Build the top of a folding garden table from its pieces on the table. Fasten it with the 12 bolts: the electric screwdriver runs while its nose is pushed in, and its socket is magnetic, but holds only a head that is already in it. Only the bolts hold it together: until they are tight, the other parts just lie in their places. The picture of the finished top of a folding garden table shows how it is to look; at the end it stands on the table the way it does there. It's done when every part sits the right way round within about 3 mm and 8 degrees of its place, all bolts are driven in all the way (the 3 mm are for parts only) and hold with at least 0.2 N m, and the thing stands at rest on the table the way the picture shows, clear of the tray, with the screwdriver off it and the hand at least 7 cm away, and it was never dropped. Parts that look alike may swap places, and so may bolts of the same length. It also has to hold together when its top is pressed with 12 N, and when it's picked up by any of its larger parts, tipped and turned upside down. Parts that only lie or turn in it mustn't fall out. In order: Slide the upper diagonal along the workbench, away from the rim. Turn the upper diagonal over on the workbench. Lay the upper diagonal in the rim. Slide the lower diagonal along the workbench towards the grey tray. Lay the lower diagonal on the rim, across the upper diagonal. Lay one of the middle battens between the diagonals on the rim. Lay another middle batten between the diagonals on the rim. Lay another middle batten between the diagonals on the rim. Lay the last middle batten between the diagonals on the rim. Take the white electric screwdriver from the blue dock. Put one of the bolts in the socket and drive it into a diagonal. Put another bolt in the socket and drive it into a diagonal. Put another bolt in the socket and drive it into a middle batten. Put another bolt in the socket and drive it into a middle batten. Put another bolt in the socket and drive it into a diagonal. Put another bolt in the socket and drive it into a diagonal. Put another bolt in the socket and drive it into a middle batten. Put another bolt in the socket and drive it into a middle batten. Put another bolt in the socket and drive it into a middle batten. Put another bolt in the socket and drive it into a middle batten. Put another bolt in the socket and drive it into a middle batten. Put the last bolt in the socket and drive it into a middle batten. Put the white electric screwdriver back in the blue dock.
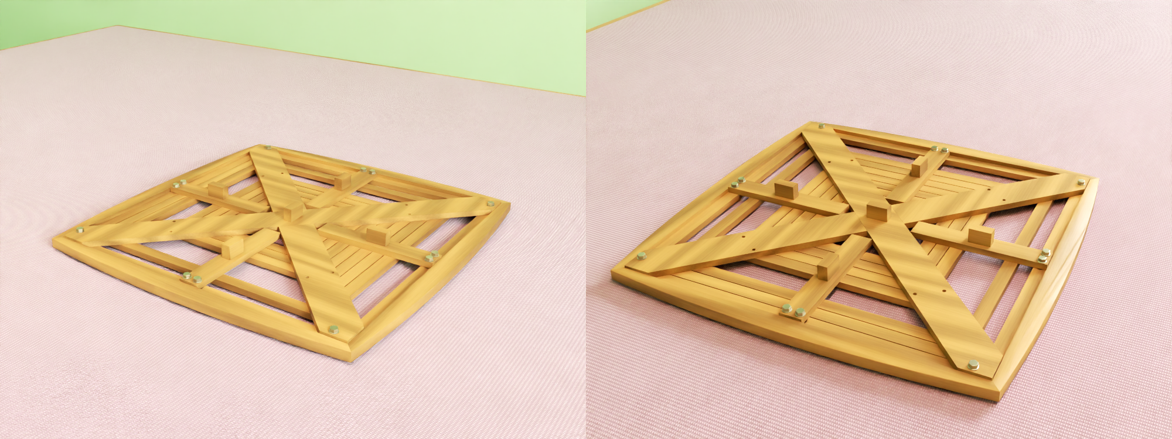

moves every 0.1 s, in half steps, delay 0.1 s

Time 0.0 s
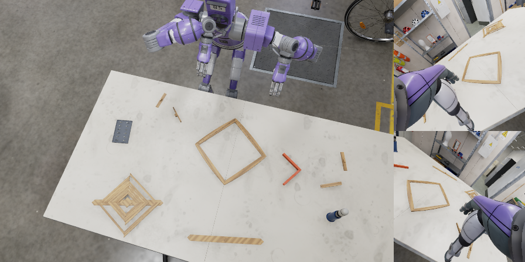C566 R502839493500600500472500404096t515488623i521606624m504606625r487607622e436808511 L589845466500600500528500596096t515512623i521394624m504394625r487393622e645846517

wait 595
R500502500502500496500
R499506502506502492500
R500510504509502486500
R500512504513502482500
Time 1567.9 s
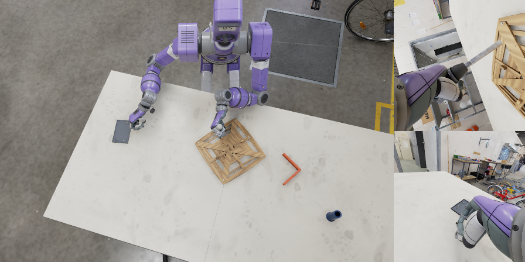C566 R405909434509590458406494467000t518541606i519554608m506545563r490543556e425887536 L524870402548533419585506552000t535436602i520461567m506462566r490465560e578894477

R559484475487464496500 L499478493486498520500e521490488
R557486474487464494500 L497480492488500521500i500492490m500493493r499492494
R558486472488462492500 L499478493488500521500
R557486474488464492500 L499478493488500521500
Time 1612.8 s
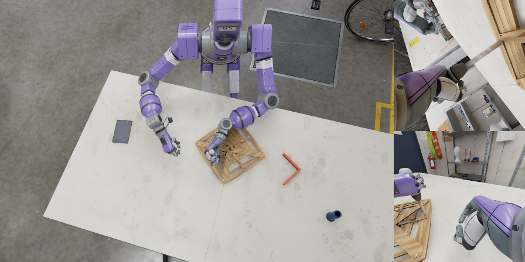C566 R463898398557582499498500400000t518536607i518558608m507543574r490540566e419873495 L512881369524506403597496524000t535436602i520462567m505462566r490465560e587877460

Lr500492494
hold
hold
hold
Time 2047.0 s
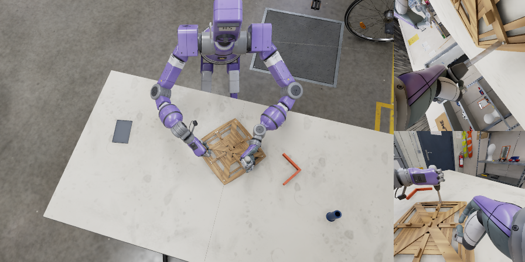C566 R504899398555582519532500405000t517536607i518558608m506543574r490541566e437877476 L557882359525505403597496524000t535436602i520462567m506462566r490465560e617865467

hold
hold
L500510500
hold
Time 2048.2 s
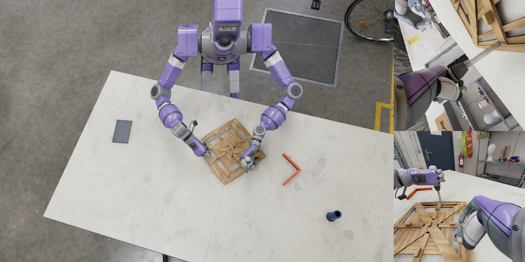C566 R504899398555582519532500405000t517536607i518558608m506543574r490541566e437877476 L557883359525505403597496524000t535436602i520461567m505462566r491465560e617866467

Lm500492494
L500508500
hold
hold
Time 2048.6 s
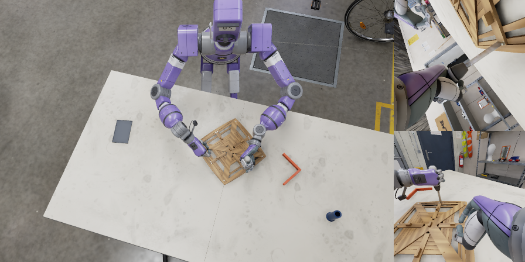C566 R504899398555582519532500405000t517536607i518558608m506543574r490541566e437877476 L557883359525505403597496525000t535436602i520462567m505462566r491465560e617866467

Lm501492494
hold
hold
Lr499492494
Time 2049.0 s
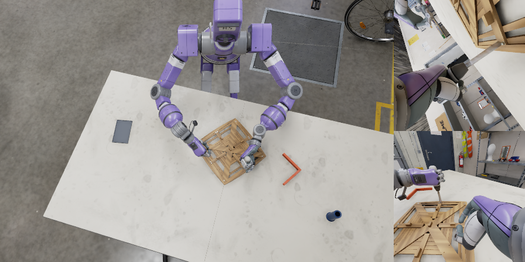C566 R504899398555582519532500405000t517536607i518558608m506543574r490541566e437877476 L557883359525505403597496524000t535436602i520462567m506462566r491465560e617866467

hold
hold
Li502492491
Le471572533
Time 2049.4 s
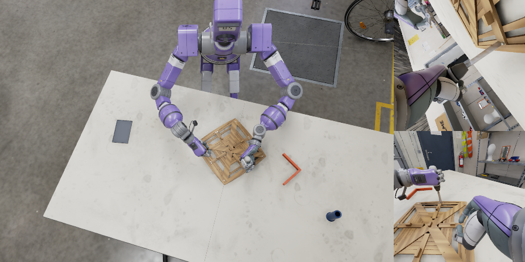C566 R504899398555582519532500405000t517536607i518558608m506543574r490541566e437877476 L557883359525505403597496524000t535436602i520462567m506462566r490465560e617866467

hold
L504512502i501492491
hold
hold
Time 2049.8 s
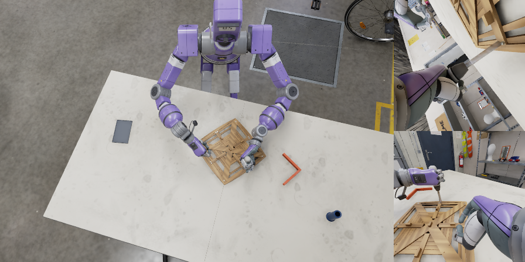C566 R504899398555582519532500405000t517536607i518558608m506543574r490541566e437877476 L557883359524505403597496524000t535436602i521461567m506462566r490465560e614874470

hold
hold
Lm499492494
hold
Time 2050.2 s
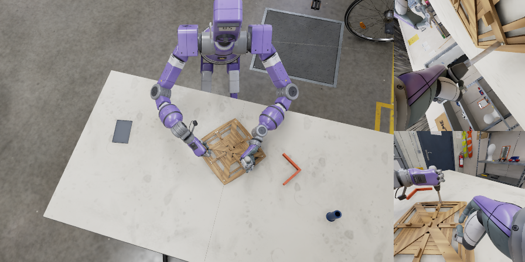C566 R504899398555582518532500405000t517536607i518558608m506543574r490541566e437877476 L557883359525505403597496524000t535436602i521461567m506462566r490465560e614874470

Li500492491
hold
hold
hold
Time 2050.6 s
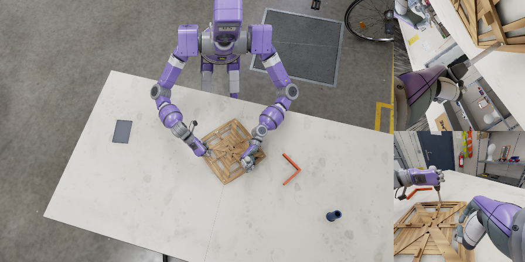C566 R504899398555582519532500405000t517536607i518558608m506543574r490541566e437877476 L557883359525505403597496524000t535436602i520461567m505462566r490465560e614874470

Lm501492493
Li501492491
hold
hold
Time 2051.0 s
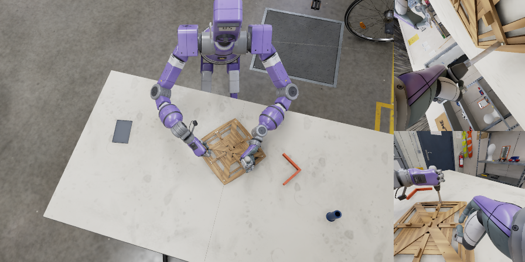C566 R504899398555582519532500405000t517536607i518558608m506543574r490541566e437877476 L557883359525505403597496524000t535436602i520461567m506462566r490465560e614874470

hold
hold
hold
hold
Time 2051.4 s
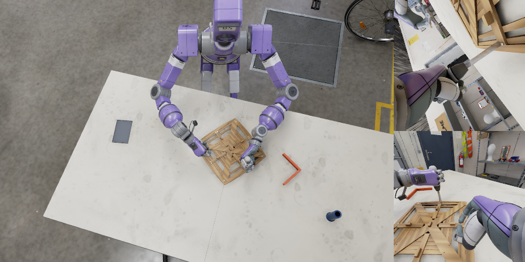C566 R504899398555582519532500405000t517536607i518558608m506543574r490541566e437877476 L557883359525505403597496524000t535436602i520461567m506462566r490465560e614874470

hold
hold
hold
hold
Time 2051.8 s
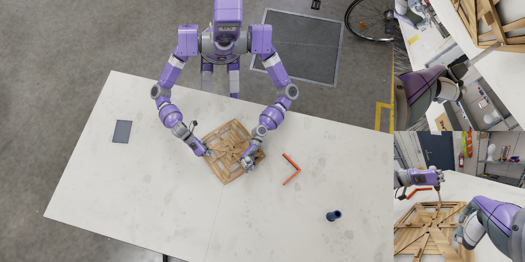C566 R504899398555582519532500405000t517536607i518558608m506543574r490541566e437877476 L557883359525505403597496524000t535436602i520461567m506462566r490465560e614874470

hold
Lm500492494
hold
hold
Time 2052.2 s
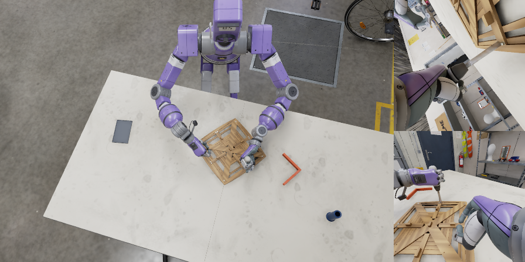C566 R504899398555582519532500405000t517536607i518558608m506543574r490541566e437877476 L557883359525505403597496524000t535436602i520461567m506462566r490465560e614874470

hold
Lr500493493
hold
Li502492491
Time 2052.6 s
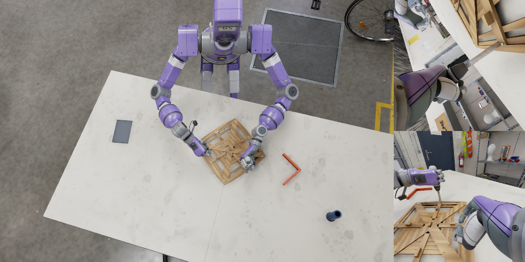C566 R504899398555582519532500405000t517536607i518558608m506543574r490541566e437877476 L557883359525505403597496524000t535436602i520461567m506462566r490465560e614874470

hold
hold
Li501492491
R491490505 L500504500
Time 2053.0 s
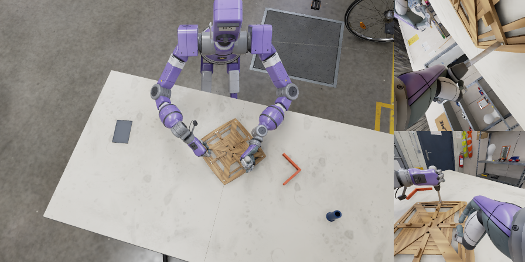C566 R504899398555582519532500405000t517536607i518558608m506543574r490541566e437877476 L557883359525505403597496524000t535436602i521462567m506462566r491465560e614874470

R479476512 L500500500
R457456521497500501500 L514500498500500509500
R439444531497502501500 L531506495504500524500
R426436538497502501500 L541514493505500536500
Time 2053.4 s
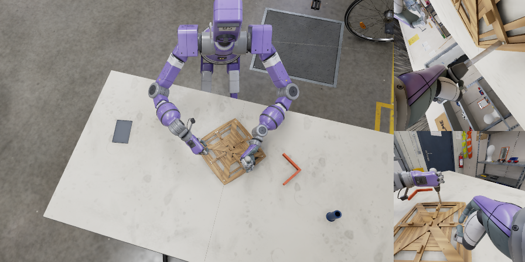C566 R497892401554582517532499405000t517536607i518558608m506543574r490541566e430874480 L559883359524508403597500524000t535436602i521461567m506462566r491465560e615874471

R420430542 L544516492506500538500i500492491r499492494
R421428540499500502500 L544520492506498538500m499492494
R418424538499500502500 L546522491506498538500
R419428539497500501500 L533516496504500529500
